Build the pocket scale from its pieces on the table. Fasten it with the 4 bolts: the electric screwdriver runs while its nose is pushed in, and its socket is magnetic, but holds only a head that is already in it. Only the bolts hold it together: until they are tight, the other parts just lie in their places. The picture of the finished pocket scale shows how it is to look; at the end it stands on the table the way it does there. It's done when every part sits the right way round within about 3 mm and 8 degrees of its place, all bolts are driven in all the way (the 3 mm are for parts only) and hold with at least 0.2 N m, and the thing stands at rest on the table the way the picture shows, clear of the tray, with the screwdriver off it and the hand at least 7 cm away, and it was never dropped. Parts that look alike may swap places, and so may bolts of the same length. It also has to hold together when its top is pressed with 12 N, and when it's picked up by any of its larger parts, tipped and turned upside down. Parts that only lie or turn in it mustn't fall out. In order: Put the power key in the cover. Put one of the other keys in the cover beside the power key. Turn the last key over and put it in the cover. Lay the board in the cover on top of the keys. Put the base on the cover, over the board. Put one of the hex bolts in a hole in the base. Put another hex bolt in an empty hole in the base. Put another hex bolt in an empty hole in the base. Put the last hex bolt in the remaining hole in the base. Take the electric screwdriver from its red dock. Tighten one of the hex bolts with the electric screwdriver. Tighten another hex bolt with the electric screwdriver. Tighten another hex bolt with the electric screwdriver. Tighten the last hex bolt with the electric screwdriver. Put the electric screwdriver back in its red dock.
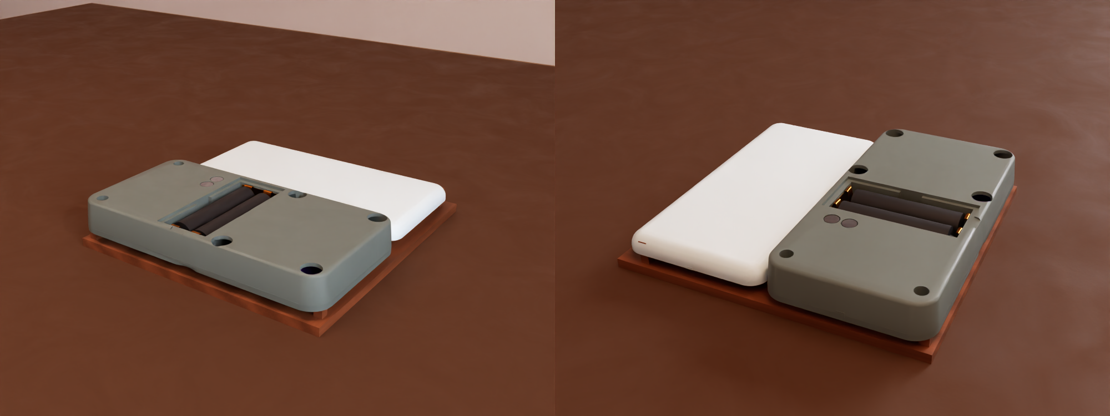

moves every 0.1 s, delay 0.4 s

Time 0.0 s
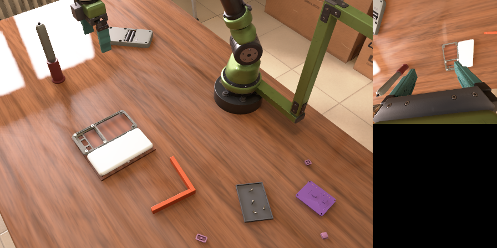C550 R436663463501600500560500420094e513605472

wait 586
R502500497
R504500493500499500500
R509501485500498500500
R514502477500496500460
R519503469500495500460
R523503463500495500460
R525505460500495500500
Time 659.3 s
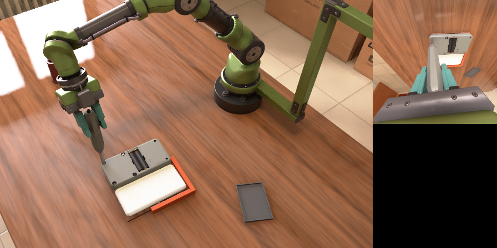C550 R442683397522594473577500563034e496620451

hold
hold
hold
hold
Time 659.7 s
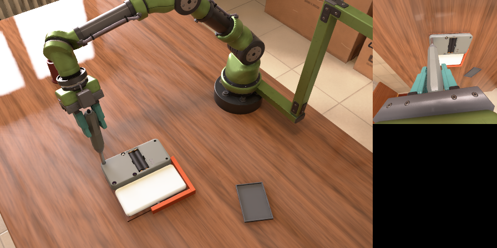C550 R442683397522594473577500563034e496620451

hold
hold
hold
hold
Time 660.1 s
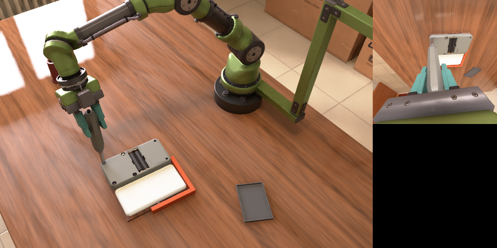C550 R442683397522594473577500564034e496620451

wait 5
R501505501
hold
R500505500
R500505500
hold
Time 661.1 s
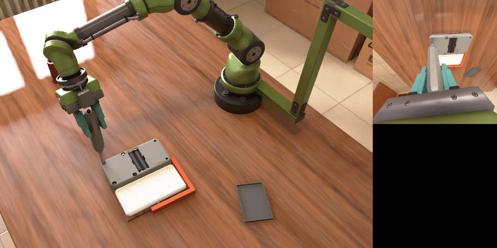C550 R442683397522594473577500564034e496620451

hold
hold
hold
R500506500
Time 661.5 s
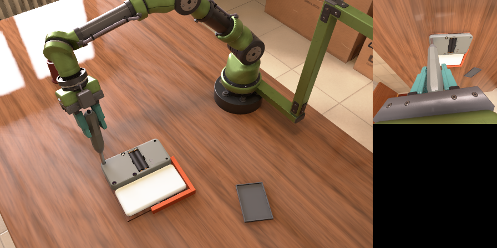C550 R442683397522594473577500563034e496620451

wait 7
R500507501
hold
hold
hold
hold
hold
hold
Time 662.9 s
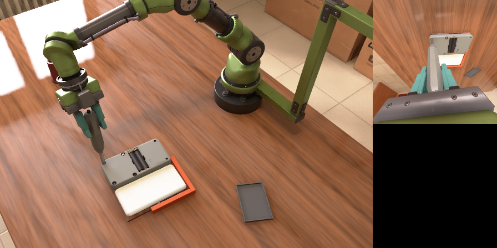C550 R442684397522594473577499563034e496620451

hold
R500508500
hold
hold
R501509501
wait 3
R501495501500500501500
R502443502496500505500
R504391503493500510500
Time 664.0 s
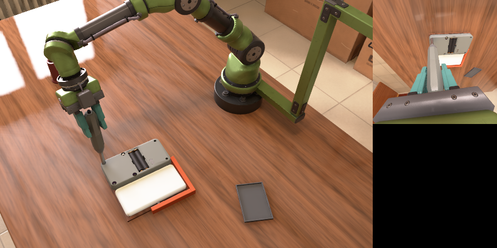C550 R442684397522594473577500563034e496620451

R504432501496500506500
R502533499502500496500
R499571499504500492500
R500539501
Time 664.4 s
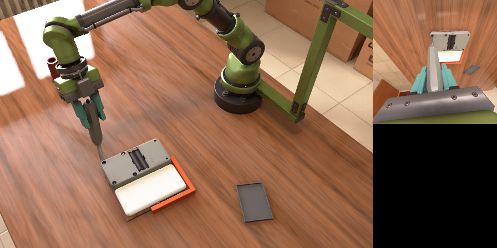C550 R442668398518594470577506563034e498617453

R499508501501500500500
hold
R500500500
hold
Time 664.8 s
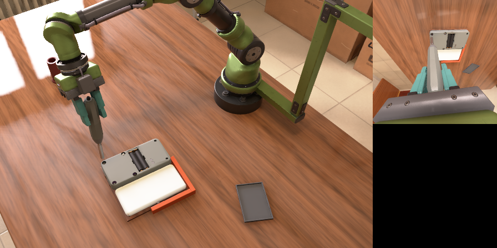C550 R443675398521594471577503563034e499617453

hold
hold
hold
hold
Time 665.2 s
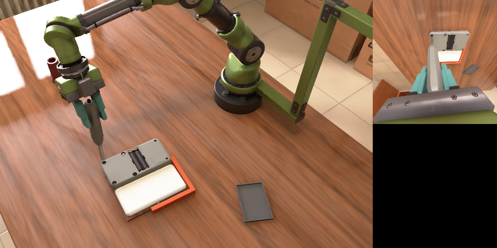C550 R443675398520594472577502563034e499617453

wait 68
R502499502
R506500505
R513502509
R522503514501500499500
R525504516502500498500
R521505513
R514505509501499499500
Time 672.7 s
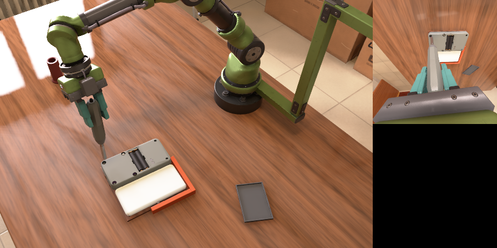C550 R445676399520594472577503563034e500616454

R507504505
R502503502
hold
hold
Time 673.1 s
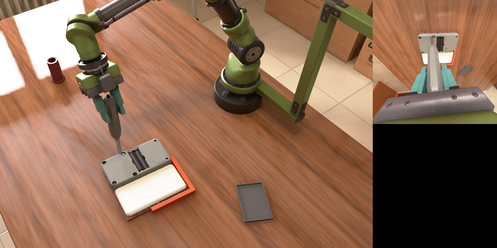C550 R454678405522594473577500564034e508609459

hold
hold
hold
hold
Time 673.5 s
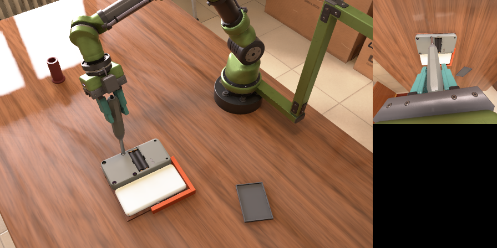C550 R455679406522594474577500564034e508609459

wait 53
R500501499
R500502499
R500502500
R500502500
R500503500
hold
R500501500
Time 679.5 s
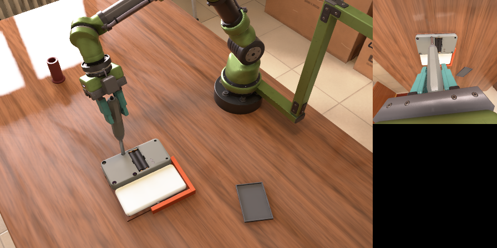C550 R455680405522594474577500564034e508609459

hold
hold
R500500500
hold
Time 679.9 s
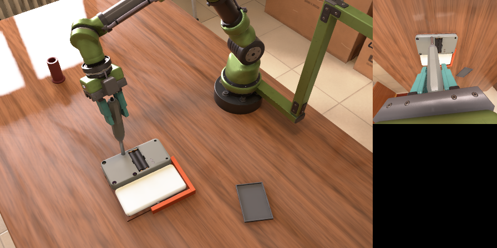C550 R455681405522594473577500564034e508609459

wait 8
R500500500
hold
R500501500
R500502501
R499503501
R499504500e500501496
R499504500
R500505500
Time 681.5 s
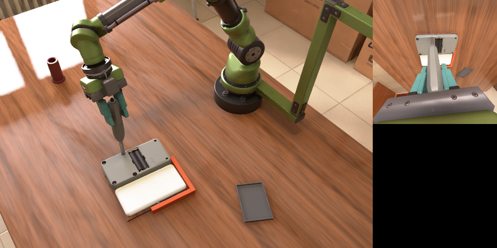C550 R455682405522594473577500564034e508609458

R500505500
R500505500
hold
hold
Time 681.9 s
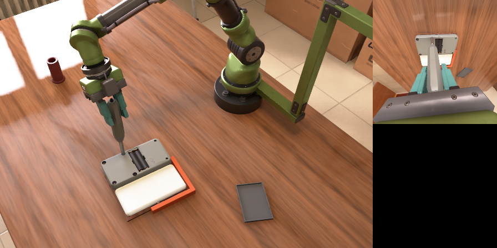C550 R455682405523594473577500564034e508610458

R500505500
hold
hold
hold
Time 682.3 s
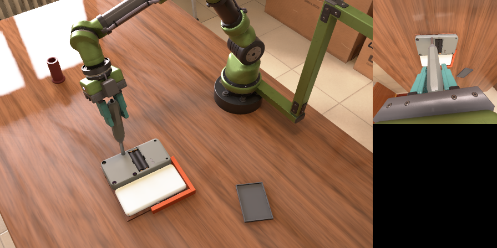C550 R455682405523594474577500564034e508610458

hold
R500505500
hold
hold
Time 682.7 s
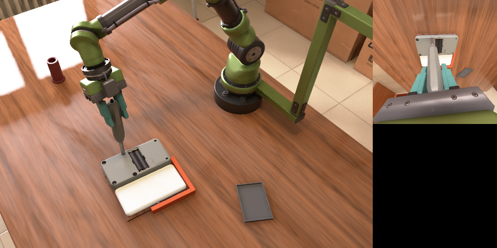C550 R455683405522594474577500564034e508610457

hold
hold
hold
hold
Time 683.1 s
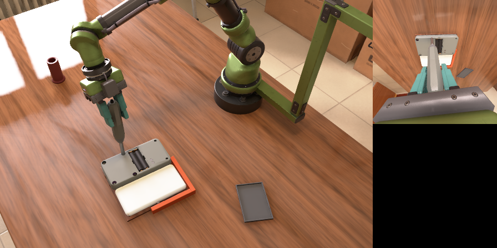C550 R455683405522594474577500564034e508610457

hold
R500505500
hold
R500505501
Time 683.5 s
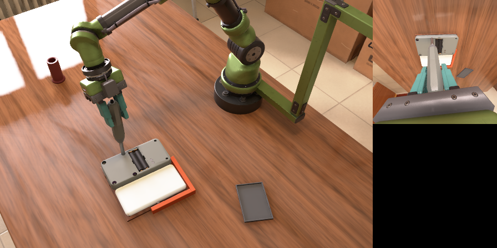C550 R455683405522594474577500564034e508610457

hold
hold
R500505500
hold
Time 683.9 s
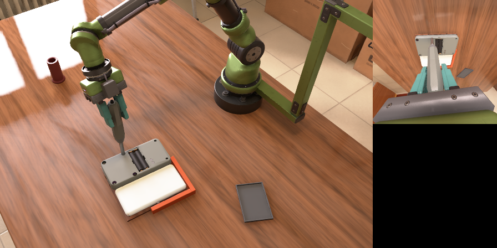C550 R455683405522594474577500564034e508610457

hold
R501505500
hold
R500505500
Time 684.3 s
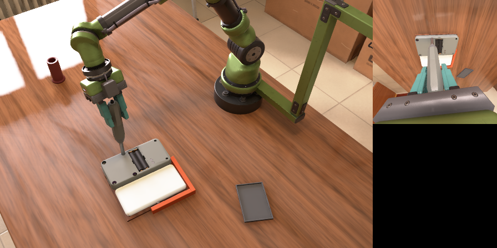C550 R455683405522594473577500564034e508610457

hold
R500505500
hold
hold
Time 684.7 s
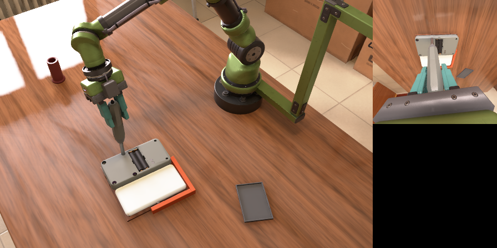C550 R455683405522594473577500564034e508610457

hold
hold
hold
hold
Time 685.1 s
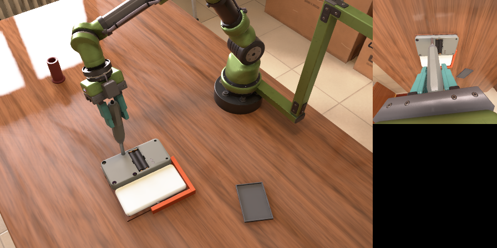C550 R455684405523594474576500565034e508610457

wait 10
R500506500
hold
hold
hold
hold
hold
hold
R501507500
hold
hold
hold
hold
hold
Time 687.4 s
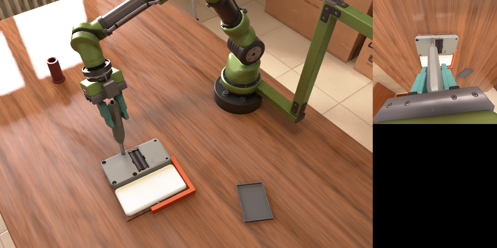C550 R455684405522594473577500564034e508610457

hold
R500508500
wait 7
R500509500
hold
hold
hold
hold
hold
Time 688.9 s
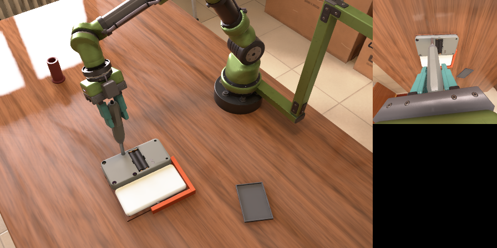C550 R455684405523594474577499564034e507610457

hold
R501466501497500504500
R502399503493500510500
R503417502
R503515499501500498500
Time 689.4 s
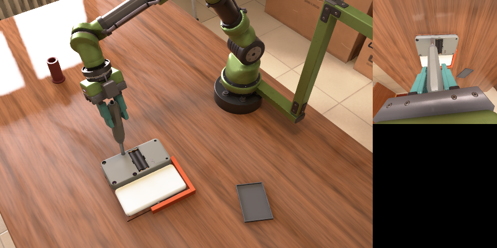C550 R455684405523594474577499564034e507610457

R501567497504500493500
R501542499503500496500
R500510501
hold
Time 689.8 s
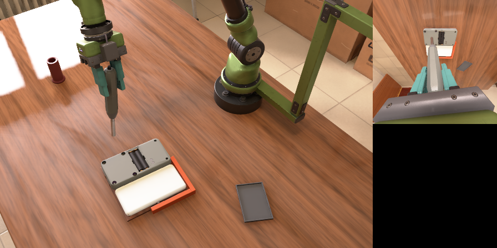C550 R455665406516594469577508564034e514606461

hold
hold
hold
hold
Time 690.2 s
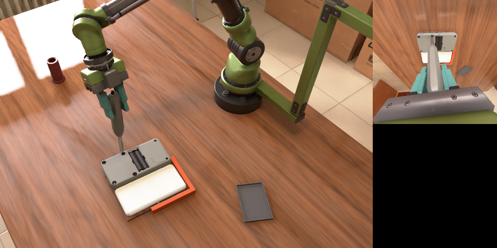C550 R456676406519594472577503564034e511607460

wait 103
R500496500
R500492501
R499486502500501500500
R496482502499503500500
R491481505499506500500
R485482509499509500500
R478487513499513500500
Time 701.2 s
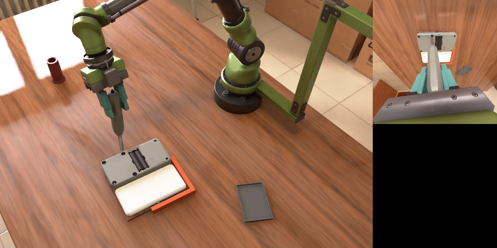C550 R456674406519594472577503564034e512607460

R473493516498516500500
R471497518498518499500
R470498520498519500500
R470498521498519500500
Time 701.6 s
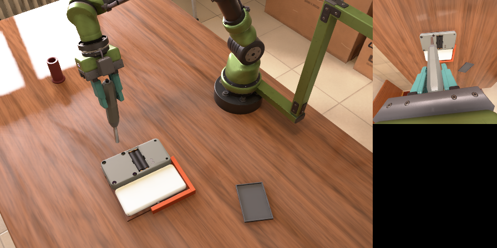C550 R451666409516594469583504555034e511607461

R471498523498519500500
R471498523498519501500
R472499524498519501500
R473500526499519501500
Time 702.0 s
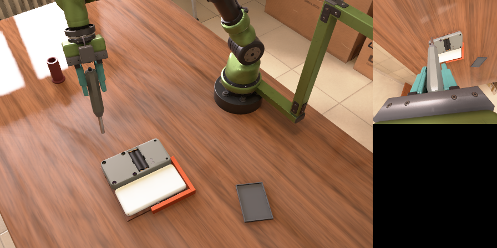C550 R438665416508592463595504531034e507609463

R474499527499518501500
R475498528498518501500
R475499529498519501500
R475499531498519501500
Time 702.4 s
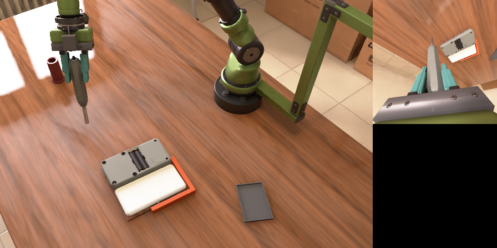C550 R426665427496591459600505503034e504610465

R476499533499519501500e494504502
R477499535499518502500
R478499534499518502500
R479499536499519502500
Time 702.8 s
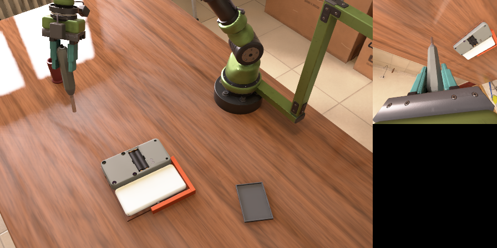C550 R416665437485590460598506479034e502611467

R480498537499519502500
R480498539499519502500
R481499539499519501500
R483499540499518502500
